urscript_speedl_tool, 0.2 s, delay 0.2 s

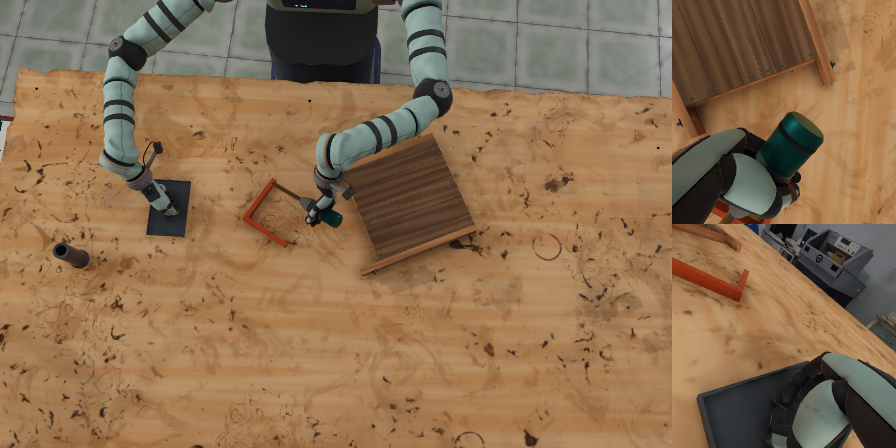R -408 1466 430, 20 98 9, 43 0 -90, 2, tips 15 29 90, 15 50 91, 6 36 62. L -51 1319 347, -57 42 -70, -35 -90 -25, 0, tips 12 -35 102, 20 -44 103, 4 -38 100. Base. Camera 1466, 1 97 25, 100 -1 0

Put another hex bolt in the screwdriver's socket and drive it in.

speedl(in_tool([0.002, 0.002, -0.006, 0.00, 0.00, 0.00]), a=5) # right
rq_move(242) # right
set_thumb([0.000, -0.007, 0.004]) # right
set_index([-0.006, 0.013, 0.001]) # right
set_middle([0.000, 0.000, 0.000]) # right
speedl(in_tool([0.000, 0.000, 0.000, 0.00, 0.00, 0.00]), a=5) # left
rq_move(253) # left
set_thumb([0.000, 0.000, 0.000]) # left
set_index([0.000, 0.000, 0.000]) # left
set_middle([0.000, 0.000, 0.000]) # left
set_base([0.000, 0.000, 0.00])
